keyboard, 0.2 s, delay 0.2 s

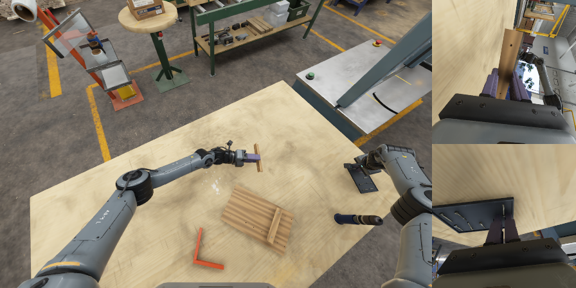R 783 770 227, 41 91 8, -22 1 98, 10. L 208 703 258, 97 22 2, 22 -97 1, 28. Base. Head 0 64. Camera 790, 0 90 44, 100 0 0

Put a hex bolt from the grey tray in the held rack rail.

R> a1 x10 L> x28
